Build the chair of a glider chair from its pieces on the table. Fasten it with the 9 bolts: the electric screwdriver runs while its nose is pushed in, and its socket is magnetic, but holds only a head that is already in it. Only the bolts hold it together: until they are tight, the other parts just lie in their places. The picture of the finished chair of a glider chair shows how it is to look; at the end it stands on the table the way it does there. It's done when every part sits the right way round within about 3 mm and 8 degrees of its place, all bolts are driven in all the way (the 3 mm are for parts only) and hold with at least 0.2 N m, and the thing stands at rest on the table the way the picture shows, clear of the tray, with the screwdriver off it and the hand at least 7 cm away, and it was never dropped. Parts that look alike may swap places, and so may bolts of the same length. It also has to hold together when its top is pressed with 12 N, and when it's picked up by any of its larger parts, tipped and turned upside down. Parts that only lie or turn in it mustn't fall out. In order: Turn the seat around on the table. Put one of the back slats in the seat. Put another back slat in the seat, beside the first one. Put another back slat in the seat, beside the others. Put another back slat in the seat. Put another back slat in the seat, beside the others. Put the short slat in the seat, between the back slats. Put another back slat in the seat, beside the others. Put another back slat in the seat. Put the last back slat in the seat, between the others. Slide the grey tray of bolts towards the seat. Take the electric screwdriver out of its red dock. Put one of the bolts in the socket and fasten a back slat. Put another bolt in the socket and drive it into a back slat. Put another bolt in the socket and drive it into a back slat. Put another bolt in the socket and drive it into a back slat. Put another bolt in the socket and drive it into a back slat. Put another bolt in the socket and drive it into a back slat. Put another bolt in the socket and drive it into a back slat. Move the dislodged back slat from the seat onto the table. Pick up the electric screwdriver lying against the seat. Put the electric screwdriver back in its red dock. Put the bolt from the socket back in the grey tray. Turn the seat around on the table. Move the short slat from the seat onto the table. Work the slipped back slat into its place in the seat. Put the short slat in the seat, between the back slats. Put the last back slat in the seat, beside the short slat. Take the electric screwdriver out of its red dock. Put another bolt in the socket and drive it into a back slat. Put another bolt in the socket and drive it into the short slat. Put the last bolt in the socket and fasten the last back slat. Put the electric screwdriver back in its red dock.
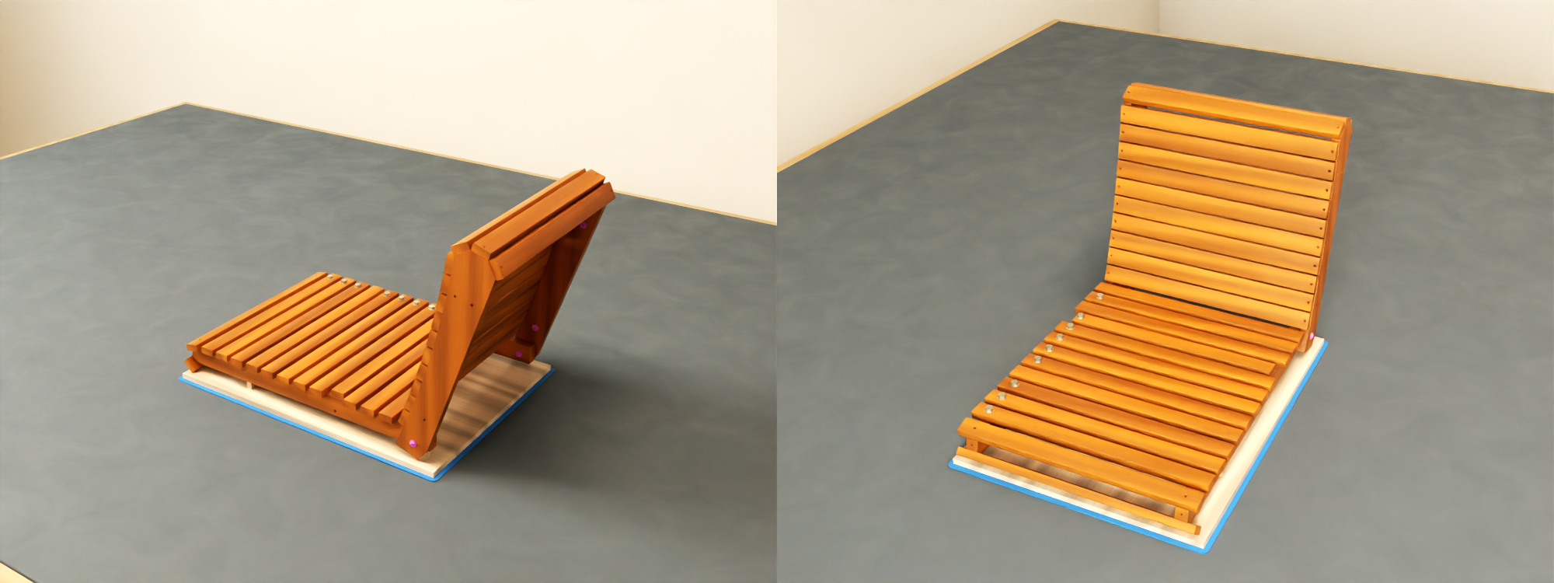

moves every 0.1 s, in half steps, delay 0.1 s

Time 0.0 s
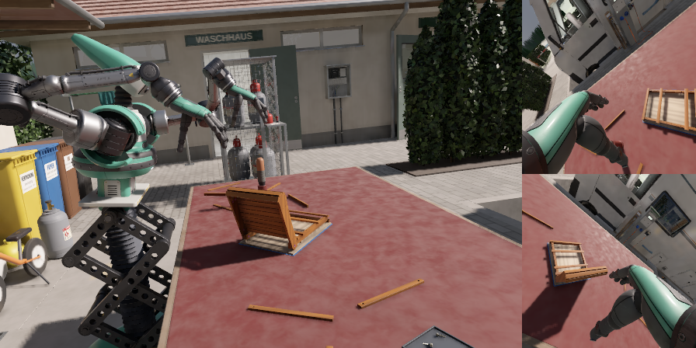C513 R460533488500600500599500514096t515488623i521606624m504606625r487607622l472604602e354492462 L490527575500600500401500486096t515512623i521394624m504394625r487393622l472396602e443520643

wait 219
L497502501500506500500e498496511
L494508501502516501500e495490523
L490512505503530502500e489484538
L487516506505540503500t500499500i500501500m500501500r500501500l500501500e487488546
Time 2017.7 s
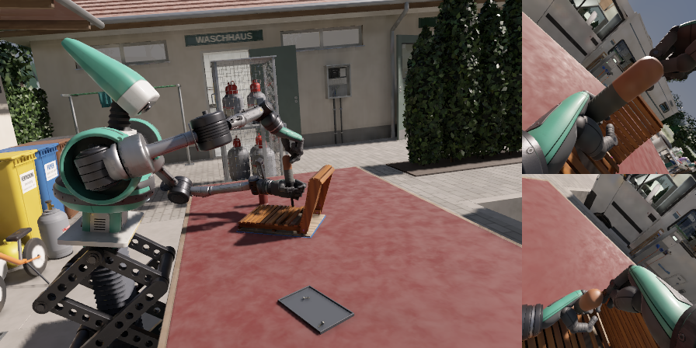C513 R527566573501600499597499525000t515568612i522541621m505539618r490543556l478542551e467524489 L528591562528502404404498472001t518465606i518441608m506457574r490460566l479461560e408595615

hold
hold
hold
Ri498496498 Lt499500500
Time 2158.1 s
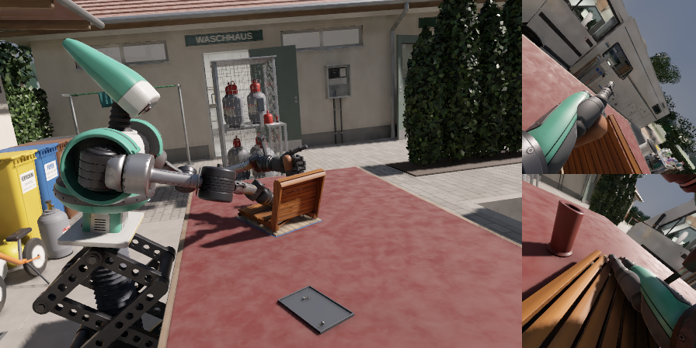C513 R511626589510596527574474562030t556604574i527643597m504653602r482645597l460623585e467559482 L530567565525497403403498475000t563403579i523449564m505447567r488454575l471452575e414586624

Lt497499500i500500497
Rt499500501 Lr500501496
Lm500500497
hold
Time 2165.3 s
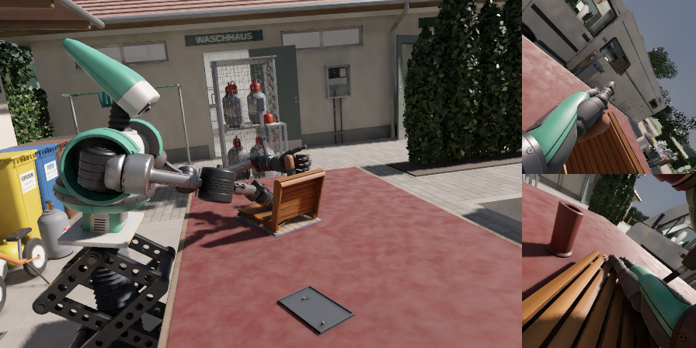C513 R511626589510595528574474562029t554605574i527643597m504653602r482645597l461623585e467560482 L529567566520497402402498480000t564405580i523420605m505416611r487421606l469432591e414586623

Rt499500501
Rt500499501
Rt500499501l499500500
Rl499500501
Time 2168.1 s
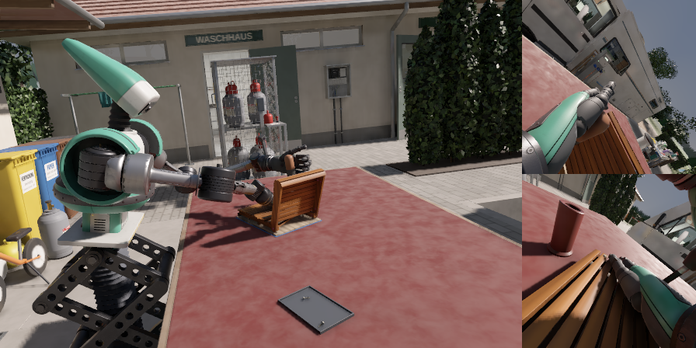C513 R511626589510596527574475562029t556604574i527643597m504653602r482645597l460623585e467559483 L529567566520497402402498480000t564405580i523420605m505416611r487421606l469432591e414586623

Rt499500501
hold
Rt498500501
Rt499500501l499500500
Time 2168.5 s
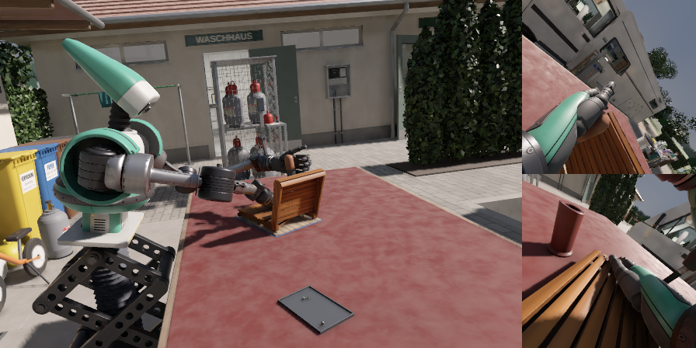C513 R511626590510596527574475562029t555604574i527643597m504653602r482645597l460623585e467559483 L529567566520497402402498480000t564405580i523420605m505416611r487421606l469432591e414586623

Rt499500501
hold
Rt500500501l500499501
R500502500t501499501
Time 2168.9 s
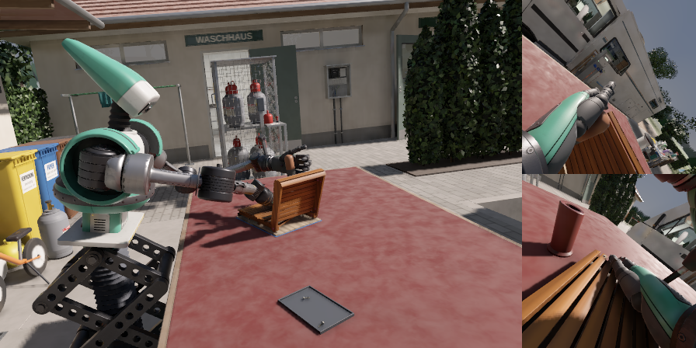C513 R511626590510596527574474562029t554604574i527643597m504653602r482645597l460624584e467559482 L529567566520497402402498480000t564405580i523420605m505416611r487421606l469432591e414586623

hold
Rt502499501
hold
hold
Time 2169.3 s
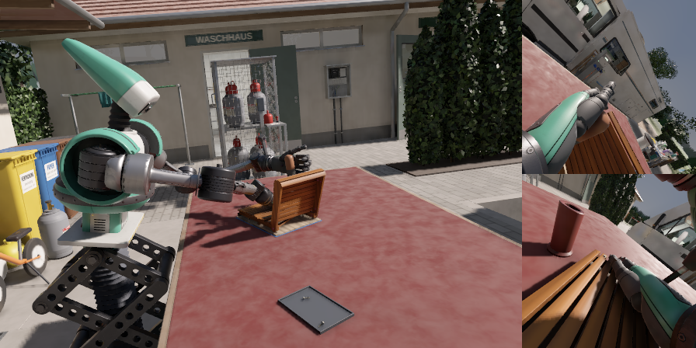C513 R511626590510596527574475562029t555604575i527643597m504653602r482645597l460623585e467559483 L529567566520497402402498480000t564405580i523420605m505416611r487421606l469432591e414586623

Rt500500501
hold
hold
Rt501499500
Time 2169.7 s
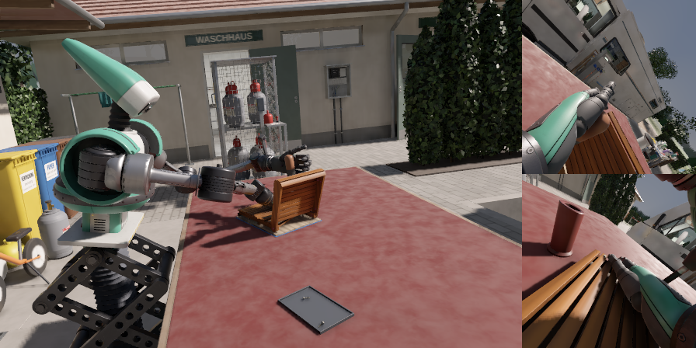C513 R511626590510596527574475562030t557603574i527643597m504653602r482645597l460623585e467559483 L529567566520497402402498480000t564405580i523420605m505416611r487421606l469432591e414586623

Rt499500501l500499501
Rt498500501
hold
hold
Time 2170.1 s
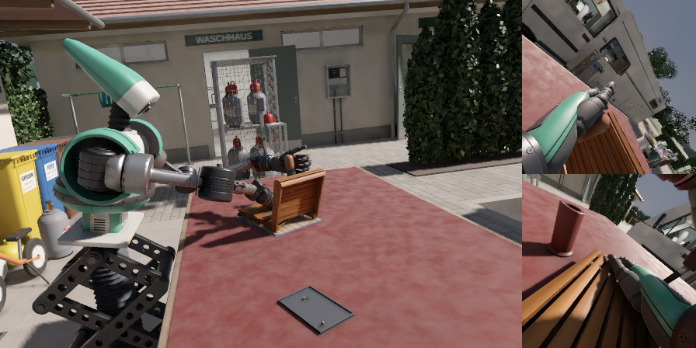C513 R511626590510596527574475562030t557603574i527643597m504653602r482645597l460623585e467559483 L529567566520497402402498480000t564405580i523420605m505416611r487421606l469432591e414586623

hold
Rt499500501
hold
hold
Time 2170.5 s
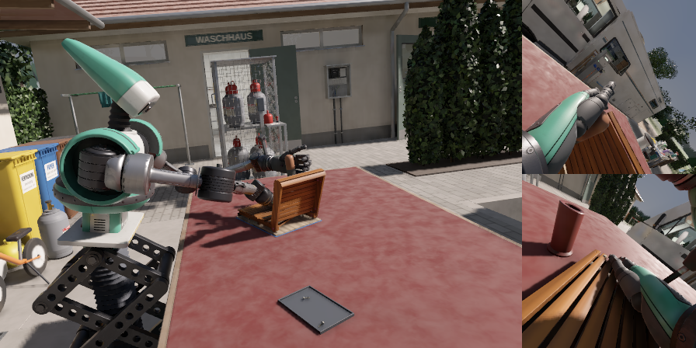C513 R511626590510596527574475562029t555604574i527643597m504653602r482645597l460623585e467559483 L529567566520497402402498480000t564405580i523420605m505416611r487421606l469432591e414586623

hold
hold
hold
hold
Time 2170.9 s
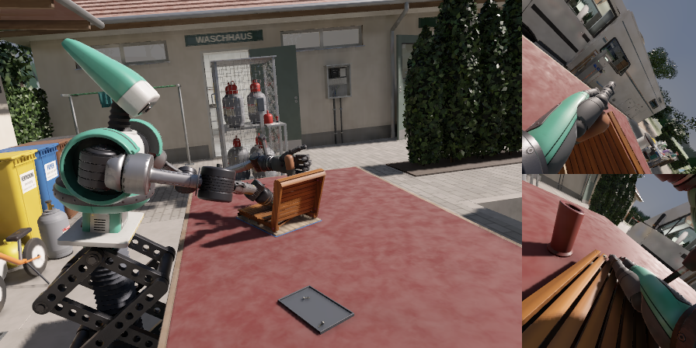C513 R511626589510596527574474562029t555604574i527643597m504653602r482645597l460623585e467559482 L529567566520497402402498480000t564405580i523420605m505416611r487421606l469432591e414586623

hold
hold
hold
Rt500499501
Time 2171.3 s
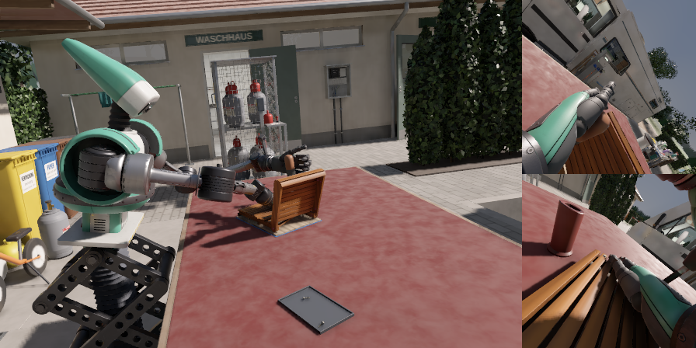C513 R511626590510596527574475562029t555604574i527643597m504653602r482645597l460623585e467559483 L529567566520497402402498480000t564405580i523420605m505416611r487421606l469432591e414586623

hold
hold
Rt500500501
Rt501500501
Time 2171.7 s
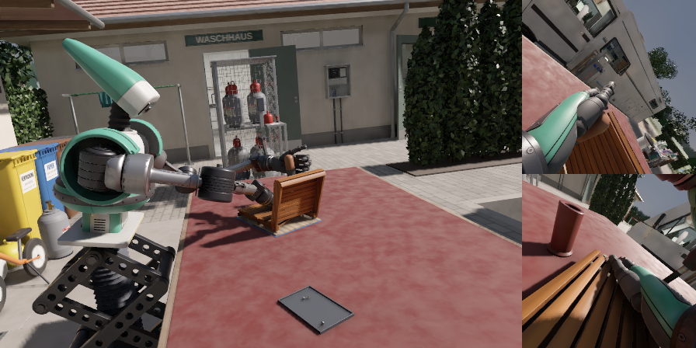C513 R511626590510596527574475562029t555604574i527643597m504653602r482645597l460623585e467559483 L529567566520497402402498480000t564405580i523420605m505416611r487421606l469432591e414586623

Rt500500501
Rt500499501
Rt497501501
hold
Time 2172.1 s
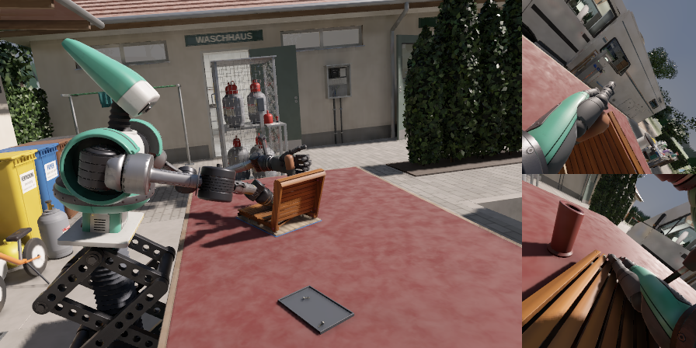C513 R511626590510596527574475562030t557604574i527643597m504653602r482645597l460623585e467559483 L529567566520497402402498480000t564405580i523420605m505416611r487421606l469432591e414586623

hold
hold
hold
hold
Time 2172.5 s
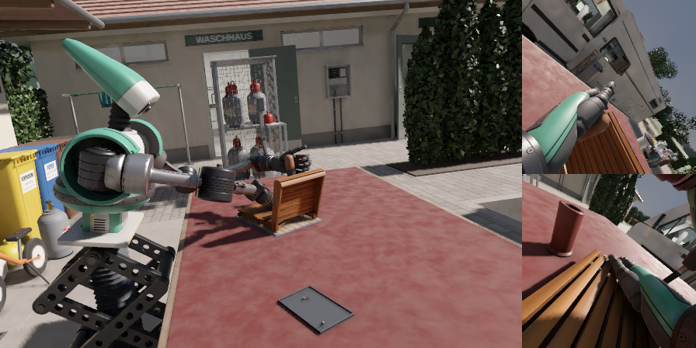C513 R511626589510596528574474562029t556604574i527643597m504653602r482645597l460623585e467560482 L529567566520497402402498480000t564405580i523420605m505416611r487421606l469432591e414586623

hold
Rt499500501
hold
hold
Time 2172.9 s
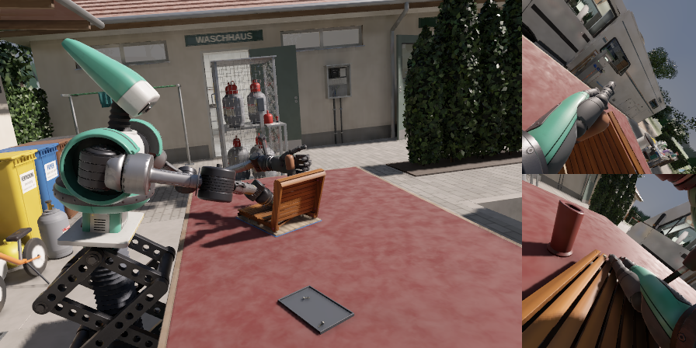C513 R511626590510596527574475562030t557604574i527643597m504653602r482645597l460623585e467559483 L529567566520497402402498480000t564405580i523420605m505416611r487421606l469432591e414586623

Rt500499501
hold
Rt498500501
hold
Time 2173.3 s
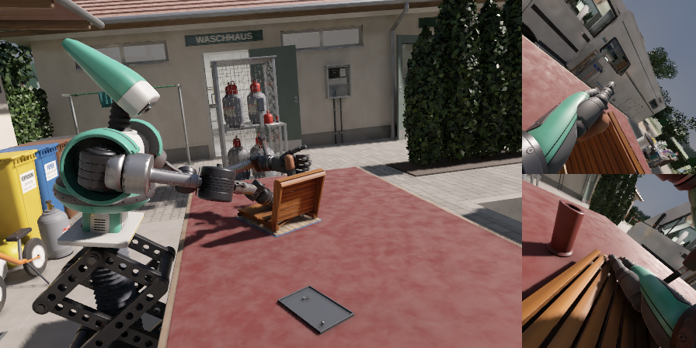C513 R511626590510596527574475562030t556604574i527643597m504653602r482645597l460623585e467559483 L529567566520497402402498480000t564405580i523420605m505416611r487421606l469432591e414586623

hold
Rt498500501
hold
hold
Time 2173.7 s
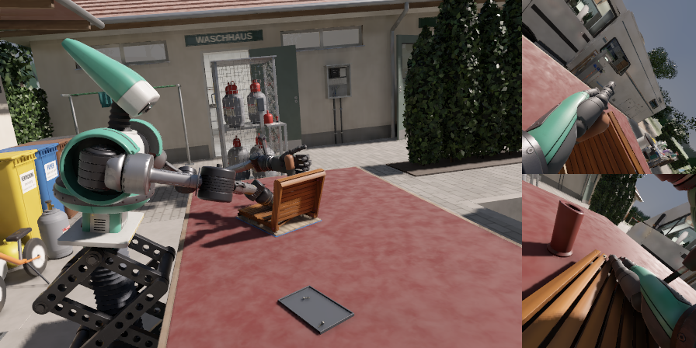C513 R511626590510596528574474562029t555604574i527643597m504653602r482645597l460623585e467559482 L529567566520497402402498480000t564405580i523420605m505416611r487421606l469432591e414586623

Rt499500501
hold
Rt500500501
Rt501499501
